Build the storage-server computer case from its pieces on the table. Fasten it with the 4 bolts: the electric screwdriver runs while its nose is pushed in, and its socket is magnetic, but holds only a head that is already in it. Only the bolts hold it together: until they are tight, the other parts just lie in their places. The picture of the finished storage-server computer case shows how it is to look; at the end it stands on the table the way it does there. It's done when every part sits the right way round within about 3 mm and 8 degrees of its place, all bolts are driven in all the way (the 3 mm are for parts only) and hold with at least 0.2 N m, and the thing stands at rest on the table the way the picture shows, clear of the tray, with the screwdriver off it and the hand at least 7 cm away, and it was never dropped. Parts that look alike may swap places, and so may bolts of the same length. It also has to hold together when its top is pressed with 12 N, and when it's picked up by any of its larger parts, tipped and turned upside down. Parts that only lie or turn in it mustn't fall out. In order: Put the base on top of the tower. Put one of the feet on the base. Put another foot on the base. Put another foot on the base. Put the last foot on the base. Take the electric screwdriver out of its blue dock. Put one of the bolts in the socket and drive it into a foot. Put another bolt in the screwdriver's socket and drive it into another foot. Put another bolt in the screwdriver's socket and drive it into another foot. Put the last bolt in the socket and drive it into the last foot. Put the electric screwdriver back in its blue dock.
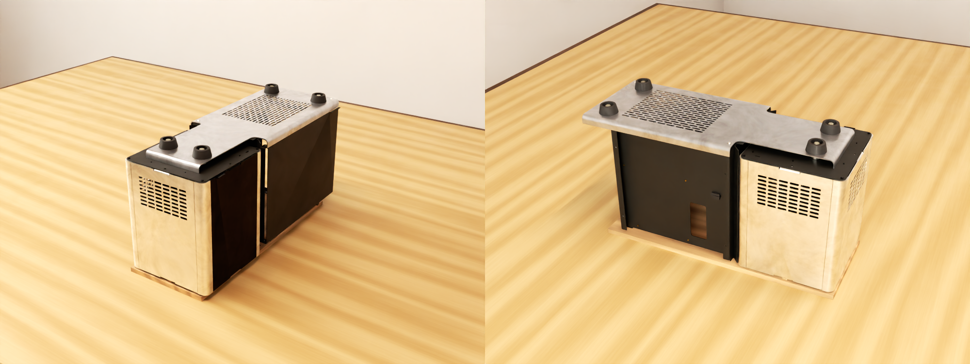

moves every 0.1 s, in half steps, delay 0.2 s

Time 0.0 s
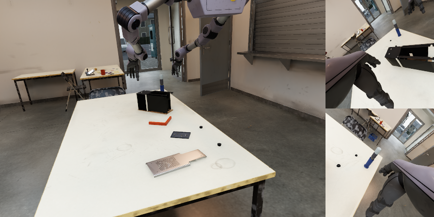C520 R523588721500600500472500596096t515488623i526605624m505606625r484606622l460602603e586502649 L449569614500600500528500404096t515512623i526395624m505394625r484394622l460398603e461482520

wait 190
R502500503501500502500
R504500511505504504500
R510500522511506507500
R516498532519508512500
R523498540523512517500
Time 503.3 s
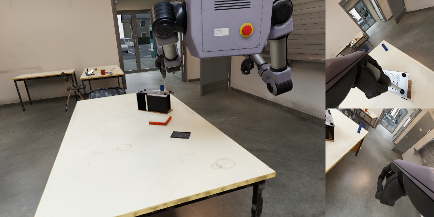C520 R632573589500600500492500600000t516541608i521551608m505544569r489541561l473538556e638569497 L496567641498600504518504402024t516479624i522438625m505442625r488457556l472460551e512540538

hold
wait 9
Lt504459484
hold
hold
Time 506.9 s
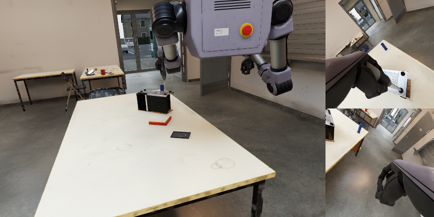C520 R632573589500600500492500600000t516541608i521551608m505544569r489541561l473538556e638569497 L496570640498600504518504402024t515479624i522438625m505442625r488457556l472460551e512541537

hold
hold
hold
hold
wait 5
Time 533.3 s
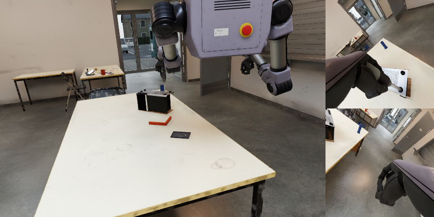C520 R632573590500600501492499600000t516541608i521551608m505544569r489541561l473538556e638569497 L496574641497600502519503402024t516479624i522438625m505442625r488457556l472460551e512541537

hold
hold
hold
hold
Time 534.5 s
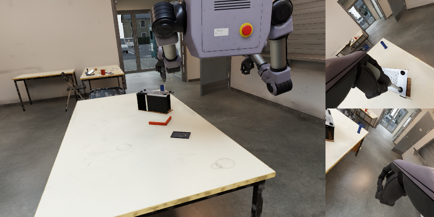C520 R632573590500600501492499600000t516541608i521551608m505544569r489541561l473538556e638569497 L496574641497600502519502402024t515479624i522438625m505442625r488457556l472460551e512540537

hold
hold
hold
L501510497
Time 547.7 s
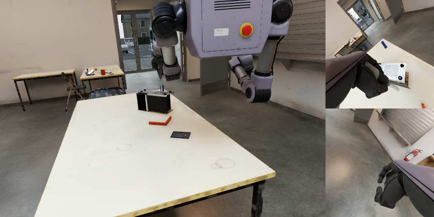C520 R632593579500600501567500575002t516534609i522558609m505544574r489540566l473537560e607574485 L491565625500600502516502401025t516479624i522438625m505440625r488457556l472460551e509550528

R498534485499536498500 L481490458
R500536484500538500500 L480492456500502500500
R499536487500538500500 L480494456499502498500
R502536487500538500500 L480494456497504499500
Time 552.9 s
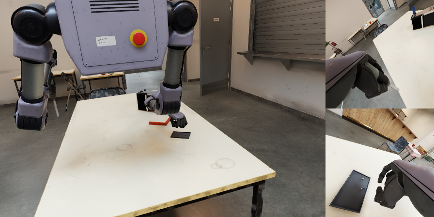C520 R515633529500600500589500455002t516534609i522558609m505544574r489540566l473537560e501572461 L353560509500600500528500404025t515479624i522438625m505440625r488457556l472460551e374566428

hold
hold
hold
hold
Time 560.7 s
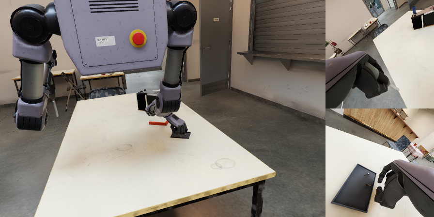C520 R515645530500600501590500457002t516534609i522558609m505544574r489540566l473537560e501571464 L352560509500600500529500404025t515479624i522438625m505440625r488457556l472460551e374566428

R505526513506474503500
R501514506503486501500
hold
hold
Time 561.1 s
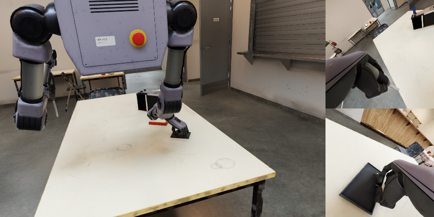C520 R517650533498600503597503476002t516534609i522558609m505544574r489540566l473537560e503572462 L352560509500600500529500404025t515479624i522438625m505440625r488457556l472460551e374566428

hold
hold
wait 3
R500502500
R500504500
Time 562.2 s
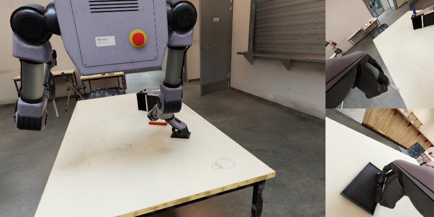C520 R517650533498600503597503477002t516534609i522558609m505544574r489540566l473537560e503572463 L352560509500600500529500404025t515479624i522438625m505440625r488457556l472460551e374566428

R500500500
hold
hold
hold
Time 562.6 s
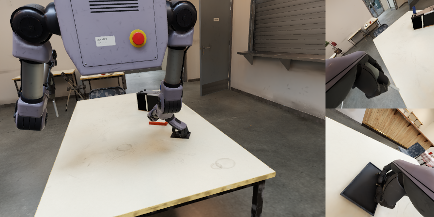C520 R517651534498600504597503477002t516534608i522558609m505544574r489540566l473537560e503571463 L352560509500600500529500404025t515479624i522438625m505440625r488457556l472460551e374566428

Rt500501500
hold
hold
Ri500500501
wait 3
R500504500
hold
R498504501
hold
Rt501505498i500495498m500500499r500500499l500500499
Rt501510495i499491495m500500497r500500497l500500497
R497504499t502513494i499488493
R500502500i499492496m500500497r500500497l500500497
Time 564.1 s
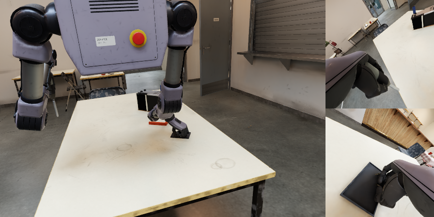C520 R517651534498600504597503476000t516536608i522556609m505544574r489540566l473537559e503571463 L352560509500600500529500404025t515479624i522438625m505440625r488457556l472460551e374566428

R500504500t501503500i500496499m500500497r500500497l500500498
Rt501502500i500497499m500500497l500500498 Lt504459484
Rt501499501i500499500m500500497r500500497l500500498
R499506498m500500497l500501498
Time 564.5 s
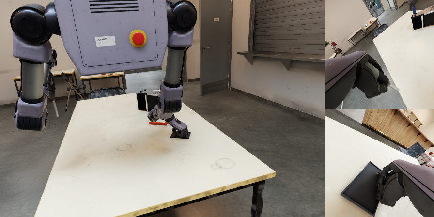C520 R517651534498600504597503477000t515541606i521552607m505544570r489540562l473537556e503571463 L352560509500600500529500404025t515479624i522438625m505440625r488457556l472460551e374566428

Rt501499501i500501500m500500497r500501498
Ri500499500m500500499r500502500l500501500
Rt501502500m500500502r500501501
Rr500500502l500500502
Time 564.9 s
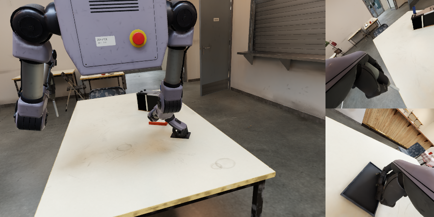C520 R517652534498600504597503477000t515540606i521552607m505544566r489540559l473538553e503571463 L352560509500600500529500404025t515479624i522438625m505440625r488457556l472460551e374566428

Rm500500503r500499502
hold
Rr500500501
Rr500500501
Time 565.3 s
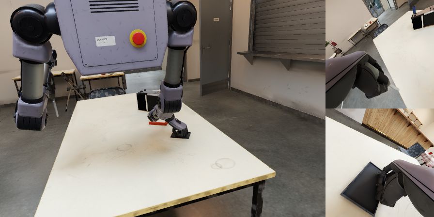C520 R517651534498600504597503477000t515540606i521552607m505544569r489541561l473538555e503571463 L352560509500600500529500404025t515479624i522438625m505440625r488457556l472460551e374566428

hold
hold
Rl500500501
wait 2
R499504498
hold
R499502498r500500499l500500499
Ri500498500m500500499
R499500498l500500498
Rm500500498r500501498
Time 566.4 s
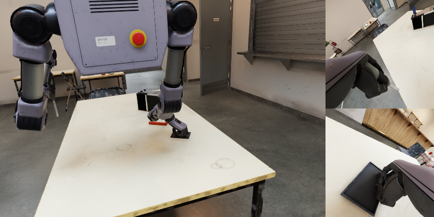C520 R517651534498600504597503477000t515540607i521552608m505544569r489541561l473538556e503571463 L352560509500600500529500404025t515479624i522438625m505440625r488457556l472460551e374566428

R498498501m500500498l500501498
R498496501i500498499m500500498r500501498
R498494501t501502500
R500492500m500500499
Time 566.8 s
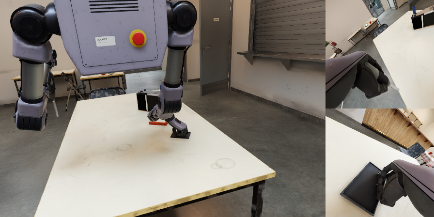C520 R517651534498600503597503477000t516541607i521552608m505544567r488541559l473539554e503571463 L352560509500600500529500404025t515479624i522438625m505440625r488457556l472460551e374566428

R501492502
Ri500497498
hold
hold
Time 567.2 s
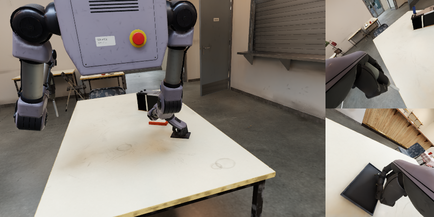C520 R517650534498600503597503477000t516541607i521552609m505544566r488542558l472539553e503572463 L352560509500600500529500404025t515479624i522438625m505440625r488457556l472460551e374566428

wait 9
R498496501501498502500 L503500501500502500500
R498490501504494502500 L509504504504504502500
R497484502504486502500 L523508508508510502500
R491476505505474504500 L539512512514516504500
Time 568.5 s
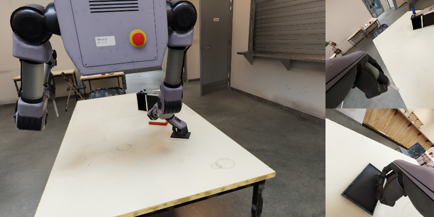C520 R517649534497600504597504478000t516541607i521552609m505544566r488542558l472539553e503572462 L352560509500600500528500404025t515479624i522438625m505440625r488457556l472460551e374566428

R484470509507468505500 L547512514516520504500
R479470512508466507500 L553514516519522505500
R475472512507464508500 L551516517519522505500
R469474513507464508500 L552518518520522502500
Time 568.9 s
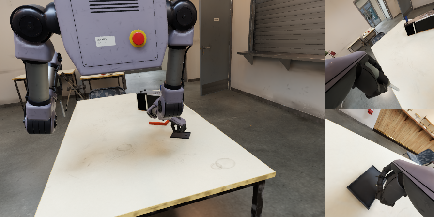C520 R515644536493599507600507496000t516541607i521552609m505544566r488542558l472539553e503573456 L361563512498599510516511402025t515479624i522438625m505440625r488457556l472460551e383570426

R470478515507464508500 L550520519519522501500
R471482517505466509500 L550518519519522501500
R472480519505466509500 L552516518521522500500
R472478519506464510500 L551516517521522500500
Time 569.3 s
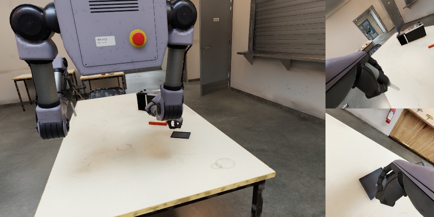C520 R508638539485599509597512523000t516541607i521552609m505544566r488542558l472539553e502574449 L371567516498597525500525403025t515479624i522438625m505440625r488457556l472460551e396573422

R472480516504464511500 L546516515521522500500
R472482516503466510500 L548518516520522498500
R472480519503466510500 L548518516519522496500
R473480520502466511500 L548518516519524496500
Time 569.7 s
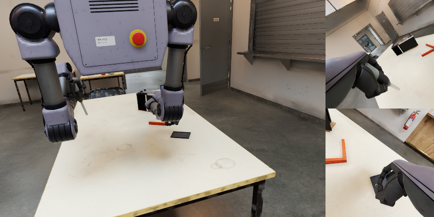C520 R502634542476597507586518547000t516541607i521552609m505544566r488542558l472539553e503574446 L382570520503592539484539409025t515479624i522438625m505440625r488457556l472460551e405574418

R474482519502464511500 L547518514519524496500
R473484520502466511500 L546516515518522494500
R471484521500466512500 L547518514519522493500
R466482522500466512500 L547518517518522492500
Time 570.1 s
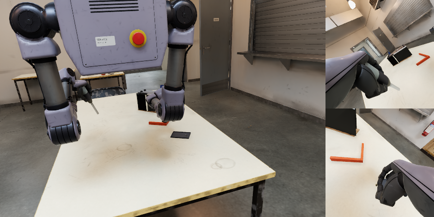C520 R496630546469595501570522568000t516541607i521552609m505544566r488542558l472539553e504574447 L393574524513586549471551419025t515479624i522438625m505440625r488457556l472460551e409575414

R468482521499466510500 L545516518518522492500
R466482522497464511500 L544516521518524492500
R466482522497464511500 L543516519517524493500
R466482524497464511500 L544516521516524491500
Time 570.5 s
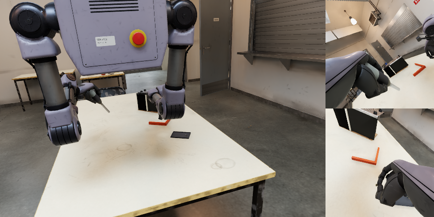C520 R489627550463592492549527583000t516541607i521552609m505544566r488542558l472539553e505574452 L404578528526578557462563432025t515479624i522438625m505440625r488457556l472460551e410575413

R468484521496466509500 L544518521516522488500
R468484521496466509500t501501500 L546520520516524488500
R468482521494466510500 L548520519516524488500
R469480522493464508500 L548518519515524487500
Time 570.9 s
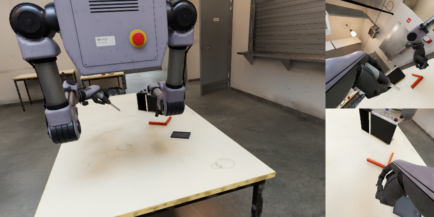C520 R482623554460590481527532591000t516541607i521552609m505544566r488542558l472539553e506573460 L413581532539570560457571445025t515479624i522438625m505440625r488457556l472460551e409575416

R470480524493464508500 L547518521514524488500
R470482524493466508500 L546520524514524488500
R471482521492466507500 L546520524513522486500
R468480521492466507500 L547520521513522486500
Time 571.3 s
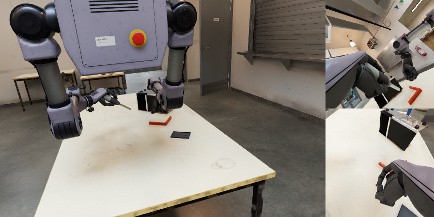C520 R475619559462585465498537593000t516541607i521552609m505544566r488542558l472539553e505570470 L425586536556558559456582463025t515479624i522438625m505440625r488457556l472460551e408574422

R469482518492468507500 L543516519511522487500
R476484514496476505500 L532512512508518491500
R487488510497486502500 L519506505505510493500
L509504499502506496500
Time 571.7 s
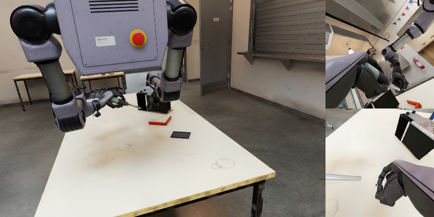C520 R469615562468582452474541587000t516540607i521552609m505544566r488542558l472539553e503564483 L435590541570546555460589477025t515479624i522438625m505440625r488457556l472460551e407572434

R498500501 L502500499500502500500
hold
hold
hold
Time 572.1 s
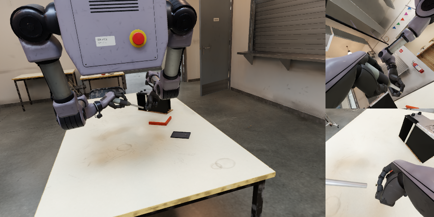C520 R468614563470581450470542586000t516540607i521552609m505544566r488542558l472539553e502562486 L437590541573544553461590479025t515479624i522438625m505440625r488457556l472460551e407571437

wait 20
Lt505459483
hold
hold
hold
hold
hold
hold
hold
hold
hold
hold
R500500500501500502500
R500500500505502504500
R501498497511508507500
R500498496519512512500
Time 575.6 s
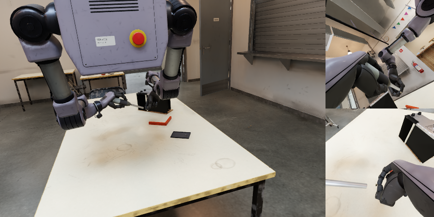C520 R467614563469581450470542586000t516540607i521552609m505544566r488542558l472539553e502562486 L437590541573544553461590479025t515479624i522438625m505440625r488457556l472460551e407571437

R499498494523516517500 L500500500
R499496494524518518500i500497498
R499496494523516519500
R499496494525516520500
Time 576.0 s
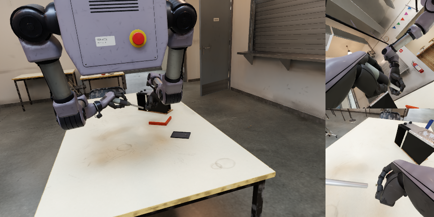C520 R467614563459584463475528592000t516540607i521552609m505544566r488542558l472539553e505567478 L437590541573544553461590479025t515479624i522438625m505440625r488457556l472460551e407571437

R498496492525518520500
R499498491524518518500
R498500492524518518500t500502500
R499498494525516520500i500497498
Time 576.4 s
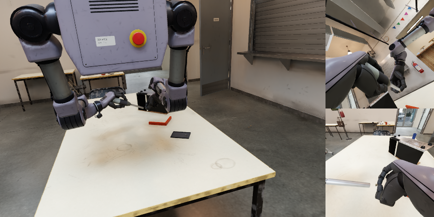C520 R466613562444582484484508598000t516540608i521552609m505544566r488542558l472539553e509572465 L437590541573544553461590479025t515479624i522438625m505440625r488457556l472460551e407571437

R499498494525516520500
R499498494524518518500i500496498
R497498495524518518500
R496498493524516518500
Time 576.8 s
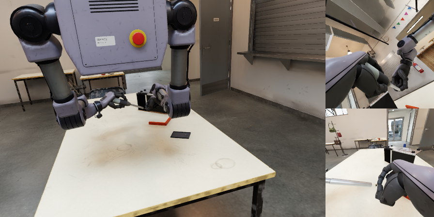C520 R466612562435576504495491599000t516541608i521552609m505544566r488542558l472539553e511574454 L437590541573544553461590479025t515479624i522438625m505440625r488457556l472460551e407571437

R499498494522516518500
R497498495517512513500
R496498498511508507500
R498500501505504504500
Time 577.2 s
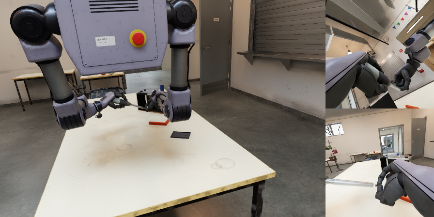C520 R465611561427562527511472595000t516541608i521551609m505544566r488542558l472539553e511575446 L437590541573544553461590479025t515479624i522438625m505440625r488457556l472460551e407571437

hold
hold
hold
R500500500
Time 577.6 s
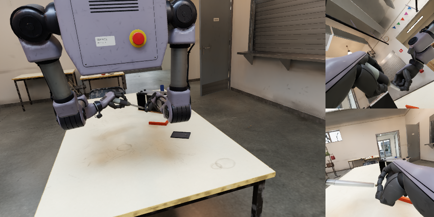C520 R465611561425558533516468593000t516541608i521551609m505544566r488542558l472539553e510575444 L437590541573544553461590479025t515479624i522438625m505440625r488457556l472460551e407571437

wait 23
Rt501502499
hold
hold
hold
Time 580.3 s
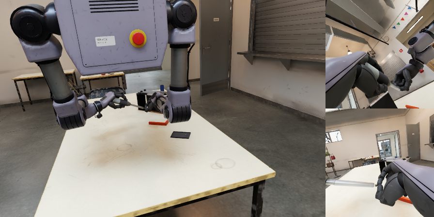C520 R465611561425558532516468593000t516541608i521551609m505544566r488542558l472539553e510575444 L437590541573544553461590479025t515479624i522438625m505440625r488457556l472460550e407571437

hold
Lt506459483
hold
hold
hold
